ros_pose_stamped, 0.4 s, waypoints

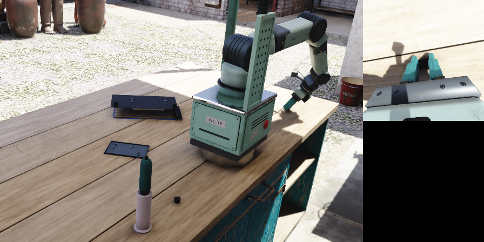R -3 -604 784, 52 0 -85, 0 -100 0, 26. Camera -594 1245 1478, 50 -77 -40, -82 -57 8
pose: {position: {x: -0.0026, y: -0.6039, z: 0.7836}, orientation: {x: 0.963, y: -0.001, z: 0.271, w: 0.002}}
gripper: {position: 0.0260}

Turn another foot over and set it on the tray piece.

pose: {position: {x: 0.0040, y: -0.6040, z: 0.7796}, orientation: {x: 0.999, y: -0.002, z: 0.045, w: -0.001}}
